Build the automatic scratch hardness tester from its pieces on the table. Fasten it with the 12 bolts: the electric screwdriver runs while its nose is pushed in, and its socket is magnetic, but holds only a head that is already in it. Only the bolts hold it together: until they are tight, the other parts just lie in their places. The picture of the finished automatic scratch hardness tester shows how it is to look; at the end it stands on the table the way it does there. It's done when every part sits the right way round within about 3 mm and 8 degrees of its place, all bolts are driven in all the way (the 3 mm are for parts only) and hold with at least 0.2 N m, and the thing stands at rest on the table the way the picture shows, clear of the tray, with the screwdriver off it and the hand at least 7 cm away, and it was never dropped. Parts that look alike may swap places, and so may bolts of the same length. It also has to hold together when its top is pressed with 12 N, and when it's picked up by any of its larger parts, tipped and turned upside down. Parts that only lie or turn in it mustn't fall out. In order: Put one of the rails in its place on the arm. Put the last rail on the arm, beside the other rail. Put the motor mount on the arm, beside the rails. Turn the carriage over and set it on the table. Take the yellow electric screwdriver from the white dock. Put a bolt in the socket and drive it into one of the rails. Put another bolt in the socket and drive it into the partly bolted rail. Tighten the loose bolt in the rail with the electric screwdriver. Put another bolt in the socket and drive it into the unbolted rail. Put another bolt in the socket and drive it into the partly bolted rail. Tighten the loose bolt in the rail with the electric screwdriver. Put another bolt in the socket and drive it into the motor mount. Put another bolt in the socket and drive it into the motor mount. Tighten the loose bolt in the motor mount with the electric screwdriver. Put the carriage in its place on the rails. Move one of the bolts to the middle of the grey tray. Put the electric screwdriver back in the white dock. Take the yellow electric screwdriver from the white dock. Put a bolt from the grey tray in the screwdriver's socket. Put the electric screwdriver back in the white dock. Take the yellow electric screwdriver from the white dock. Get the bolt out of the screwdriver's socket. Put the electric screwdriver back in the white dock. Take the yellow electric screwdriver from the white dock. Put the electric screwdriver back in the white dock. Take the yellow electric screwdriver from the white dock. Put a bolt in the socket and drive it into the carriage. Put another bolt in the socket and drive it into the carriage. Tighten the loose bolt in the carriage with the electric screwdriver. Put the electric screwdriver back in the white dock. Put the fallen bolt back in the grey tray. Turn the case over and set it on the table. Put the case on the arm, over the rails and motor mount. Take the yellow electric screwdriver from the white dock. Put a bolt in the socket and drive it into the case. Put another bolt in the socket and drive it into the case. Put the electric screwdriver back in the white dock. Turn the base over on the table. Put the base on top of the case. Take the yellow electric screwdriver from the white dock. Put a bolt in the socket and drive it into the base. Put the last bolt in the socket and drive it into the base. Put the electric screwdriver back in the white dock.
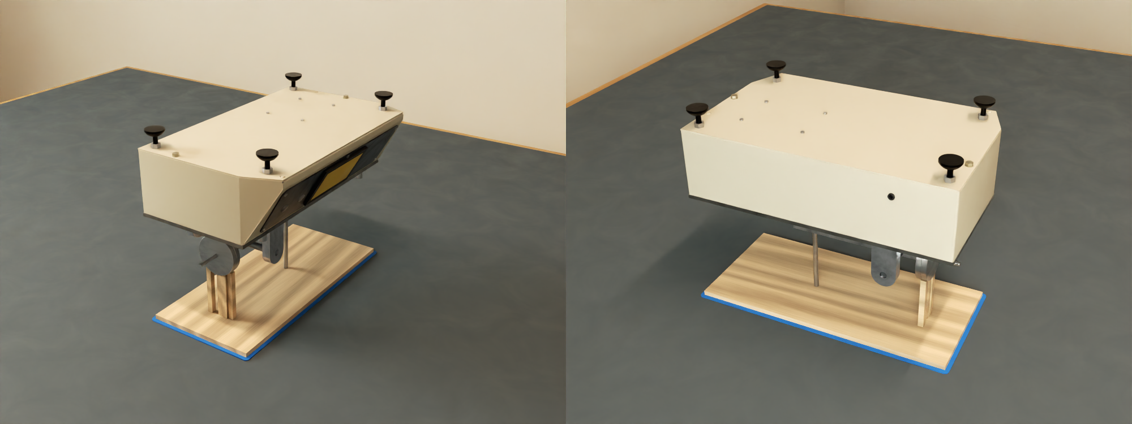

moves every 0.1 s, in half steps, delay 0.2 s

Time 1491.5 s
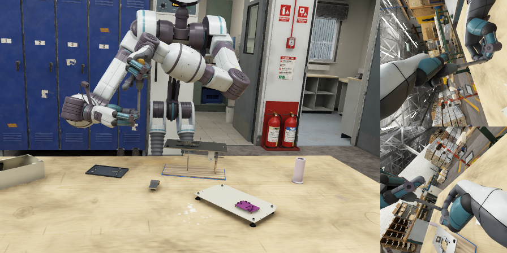C514 R454562552594502535534514407000t524550633i528566636m509555586e382581670 L466527541562543434571505570000t585382598i531459587m507456569e550538638

R502528498t501502499
R500534498i500497499m500500499
R500530500t500502499i500498499
R500522502t499501499m500500501
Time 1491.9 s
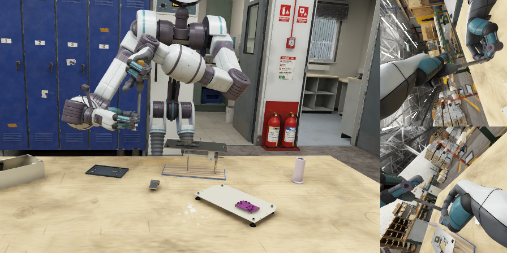C514 R455565552594502535534514407000t525550633i528565635m509555583e383582670 L466529541562541434571505570000t585382598i531459587m508456569e550538638

R500512502t499502499i500499500m500500502
hold
Rm500500502
Ri500499500
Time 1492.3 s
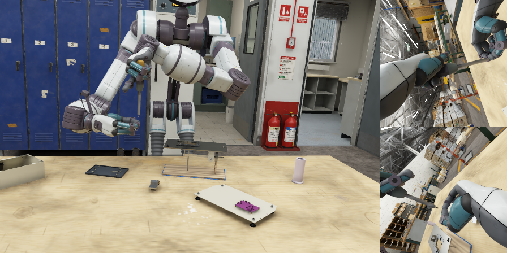C514 R455570552594502535534514407000t525550633i528564635m509555583e384582670 L466528541562541434571505570000t585382598i531459587m508456569e550538638

Rm500500502
hold
Rm500500502
hold
hold
hold
hold
hold
hold
hold
Rm500500501
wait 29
R495506503497498506500t500501499i500501500m500500501 L511502506
R489516506493496513500t500498499i499504500m500500502 L524508511e527504507
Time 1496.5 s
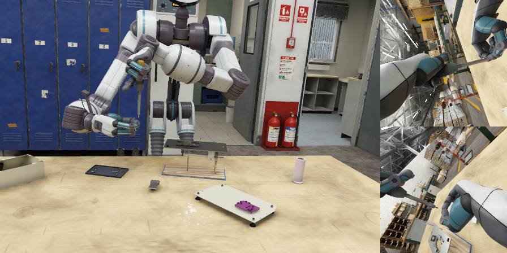C514 R455570552594502535534514407000t524550633i528564635m509555588e384582670 L466528541562541434571505570000t585382598i531459587m508456569e550538638

R476528510488490528500t500496500i499506500m500500503 L549518522
R467538512482486541500i499506500 L571524532
R459548514476484548500m500500503 L588530539
R458554518474482552500 L596528541e594524543
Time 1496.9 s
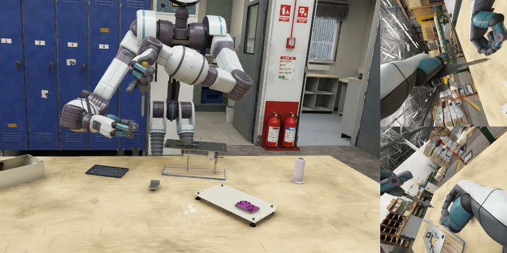C514 R452574553592513538536514408000t524548633i528567635m509555590e381580670 L471530543562541433571505570000t585382598i531459587m508456569e556540640

R456556518469480555500 L598528543
R456556518467480555500 L595528547
R458558518467480553500 L592530549e589516556
R459558521466480550500 L593528547
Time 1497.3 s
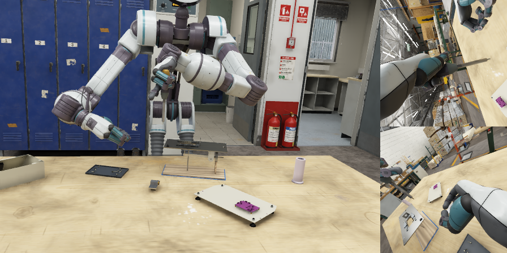C514 R443587557574552542543510410000t524546633i527571635m509554593e369572668 L490537552562541433572505570000t585382598i531459587m508456569e575546649

R459558523462480548500 L593530545
R459562523460482547500 L589538544
R461560523461482543500 L574546537e567510564
R465556522464484540500 L556556527
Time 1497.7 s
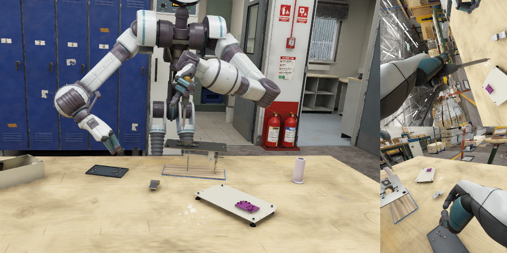C514 R432601561543584532552506415000t524546633i527571635m509554593e360567672 L510543562562541433572505570000t585382598i531459587m508456569e594549663

R472544517470488531500 L530554514
R481532513480490521500 L509546506
R489516506490494510500 L500524502
L498510500
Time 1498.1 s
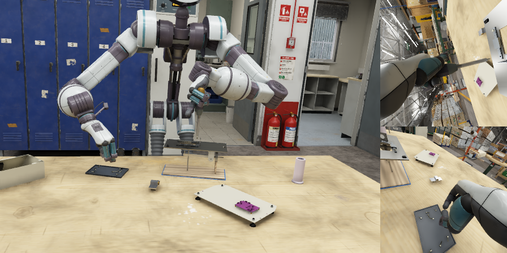C514 R424614564515598512561500421000t524546633i527571635m509554593e353566680 L522554568562541433571505570000t585382598i531459587m508456569e605552675

L500500500
hold
hold
R500500500
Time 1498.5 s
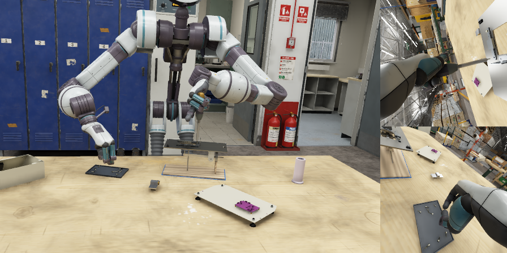C514 R422616565510599507563499422000t524546633i527571635m509554593e351566682 L522557568562541434571505570000t585382598i531459587m508456569e605554676

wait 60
L500500500
L498502500
L498508500
L498512500
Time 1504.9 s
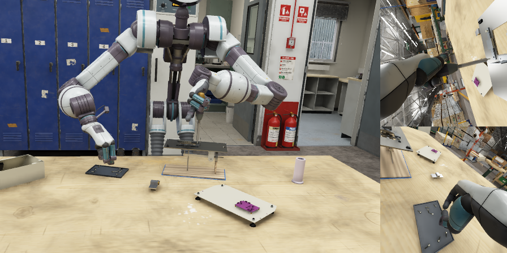C514 R422616565510599507563500422000t524546633i527571635m509554593e351566682 L522558568563541434571505570000t585382598i531459587m508456569e605554676

L500512500e500500500
L498508502
L500504502
L500504502
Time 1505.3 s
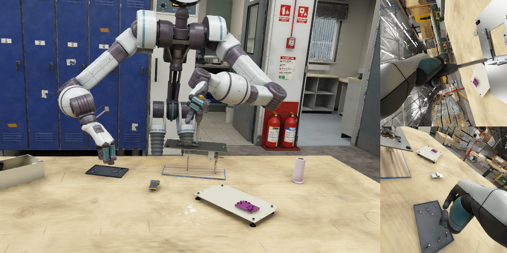C514 R422616565510599508563500422000t524546633i527571635m509554593e351566682 L522560568563541434571505570000t585382598i531459587m508456569e605555677

hold
L497500504
L498498500
L499498494
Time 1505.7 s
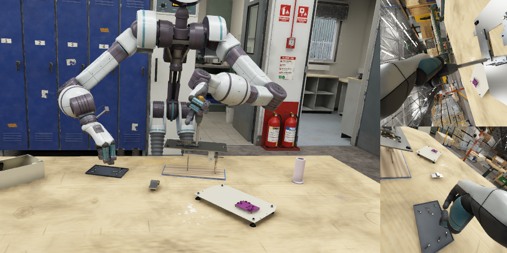C514 R422616565510599507563500422000t524546633i527571635m509554593e351566682 L522561568563541434571505570000t585382598i531459587m508456569e605555677

L501498496
L501500504
L499500504
L498498500
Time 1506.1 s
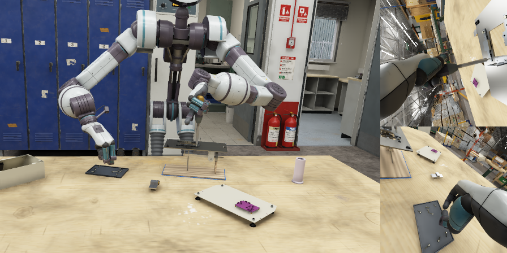C514 R422616565510599507563500422000t524546633i527571635m509554593e351566682 L522561568562541434571505570000t585382598i531459587m508456569e604555677

hold
L504498501
L502500502
L496498501
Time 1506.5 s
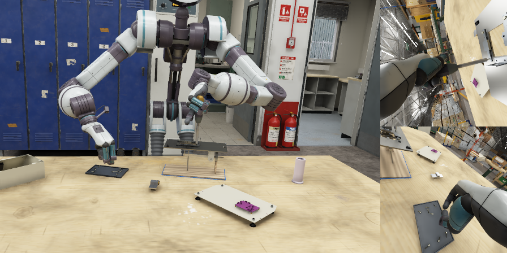C514 R422616565510599507563500422000t524546633i527571635m509554593e351566682 L522561568562541434571505570000t585382598i531459587m508456569e604555677

L496498499500500500500
L502498498
L504500501
L499500504
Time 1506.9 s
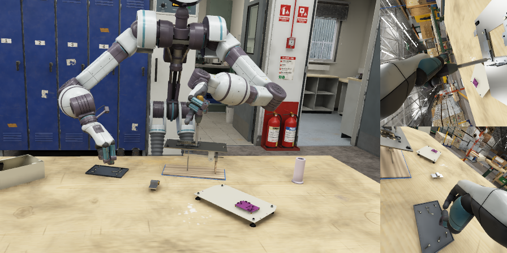C514 R422616565510599507563500422000t524546633i527571635m509554593e351566682 L522560568563541433571505570000t585382598i531459587m508456569e604555677

hold
L500500500
hold
L500500498
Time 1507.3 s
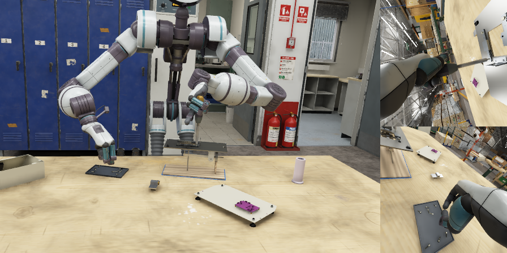C514 R422616565510599508563500422000t524546633i527571635m509554593e351566682 L522561568563541433571505570000t585382598i531459587m508456569e604555677

hold
L500500500
hold
hold
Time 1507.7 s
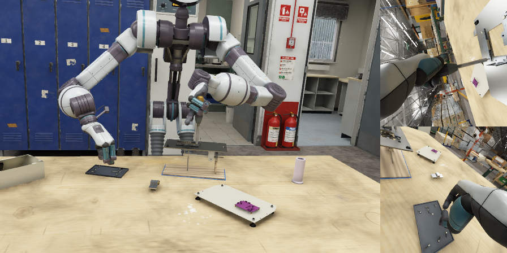C514 R422616565510599507563500422000t524546633i527571635m509554593e351566682 L522561568563541433571505570000t585382598i531459587m508456569e604555677

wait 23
L500500500
L500502500
L500504500
L500504500
L500504500
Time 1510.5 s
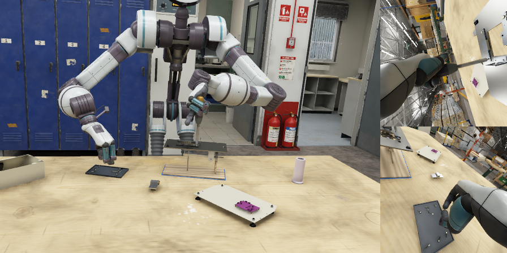C514 R422616565510599507563500422000t524546633i527571635m509554593e351566682 L522561568563541433571505570000t585382598i531459587m508456569e604555677

hold
L500502500
hold
hold
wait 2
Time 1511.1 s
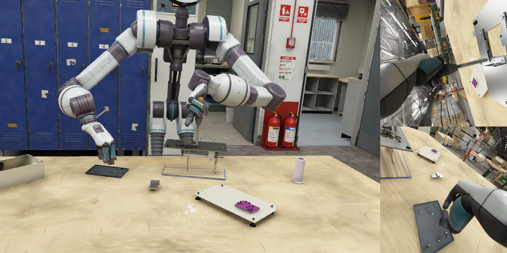C514 R422616565510599507563500422000t524546633i527571635m509554593e351566682 L522562568562541434571505570000t585382598i531459587m508456569e604556678

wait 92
L498502500
L498504500498498498500
L500508500
L500510502498500498500
L500508502
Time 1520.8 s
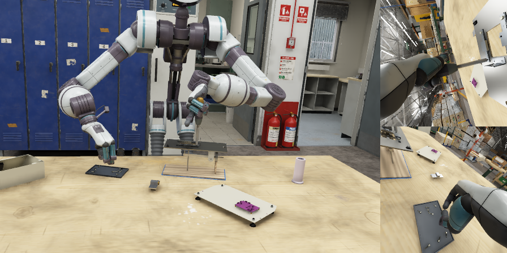C514 R422616565510599507563500422000t524546633i527571635m509554593e351566682 L522562568563541434571505571000t585382598i531459587m508456569e604556677

L500506500
L501506496e500496498
hold
L502506500
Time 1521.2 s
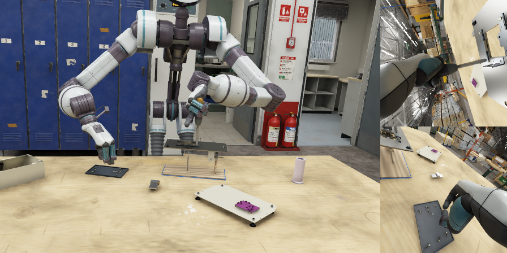C514 R422616565510599507563500422000t524546633i527571635m509554593e351566682 L522563568563540434571505570000t585382598i531459587m507456569e604556678

Li501499494
L498506498
hold
L502506498
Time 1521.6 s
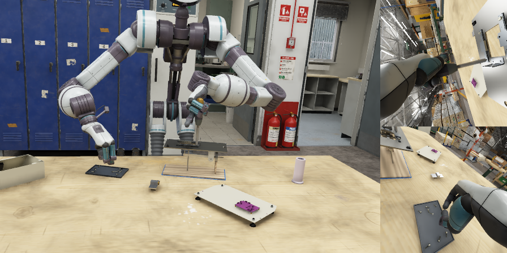C514 R422616565510599507563500422000t524546633i527571635m509554593e351566682 L522563568563541434571505570000t585382598i531459586m507456569e604556677

L502504500
L498504502
L498504500
L502506498
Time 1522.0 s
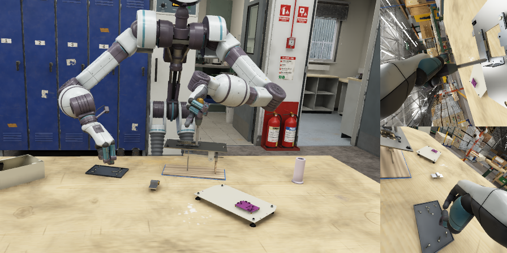C514 R422616565510599507563500422000t524546633i527571635m509554593e351566682 L522563568563541434571505570000t585382598i531459586m507456569e604556677

hold
L500504500
hold
L498506500
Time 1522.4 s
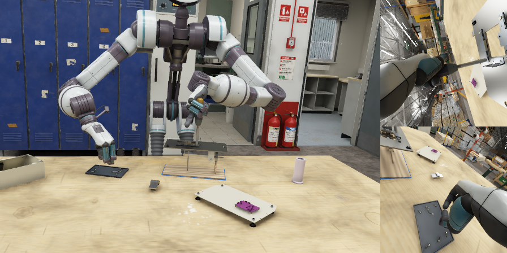C514 R422616565510599507563499422000t524546633i527571635m509554593e351566682 L522563568563541434571505570000t585382598i531459586m507456569e604556677

hold
L500506500
hold
hold
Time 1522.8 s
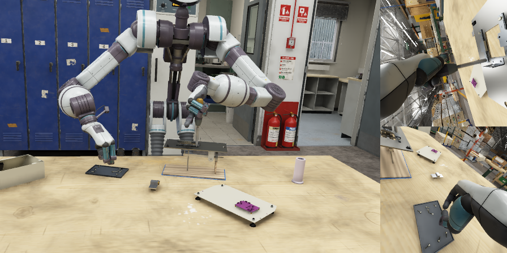C514 R422616565510599507563499422000t524546633i527571635m509554593e351566682 L522563568563541434571505570000t585382598i531459586m507456569e604556677

hold
hold
hold
hold
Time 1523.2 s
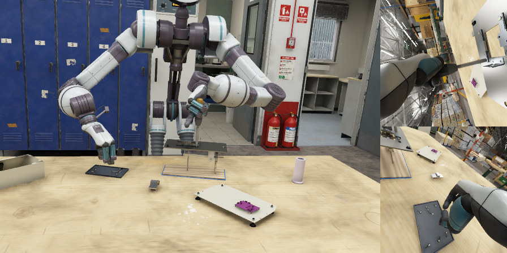C514 R422616565510599507563499422000t524546633i527571635m509554593e351566682 L522563568563541434571505570000t585382598i531459586m507456569e604556677

hold
hold
hold
hold
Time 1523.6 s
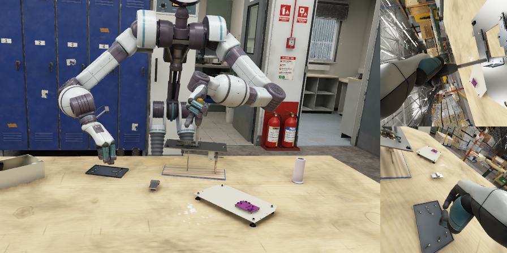C514 R422616565510599507563499422000t524546633i527571635m509554593e351566682 L522563568563541434571505570000t585382598i531459586m507456569e604556677

hold
hold
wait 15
L500506500
L500508498
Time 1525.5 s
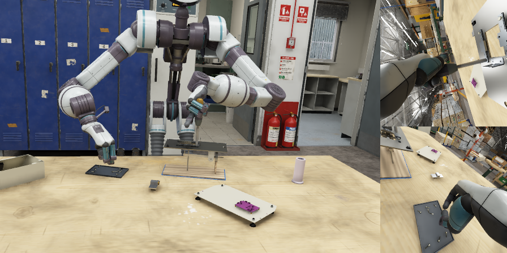C514 R422616565510599507563499422000t524546633i527571635m509554593e351566682 L522563568563540434571505570000t585382598i531459586m507456569e604556677

L502508498
L502508500
L500508500
hold
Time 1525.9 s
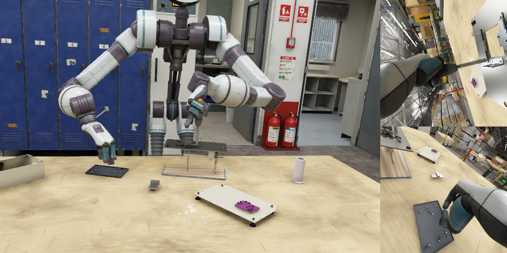C514 R422616565510599507563499422000t524546633i527571635m509554593e351565682 L522564568563541434571505570000t585382598i531459586m507456569e604556678

hold
hold
hold
hold
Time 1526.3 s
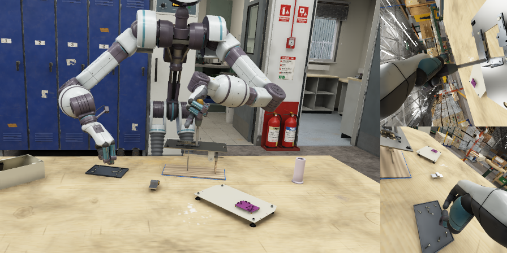C514 R422616565510599507563500422000t524546633i527571635m509554593e351566682 L522564568563541434571505570000t585382598i531459586m507456569e604556678

hold
hold
hold
hold
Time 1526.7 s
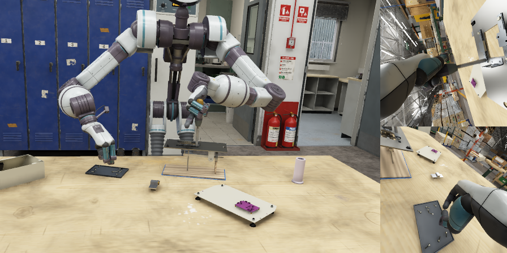C514 R422616565510599507563499422000t524546633i527571635m509554593e351566682 L522564568563541434571505570000t585382598i531459586m507456569e604556678

hold
L500506500i500499494
hold
hold
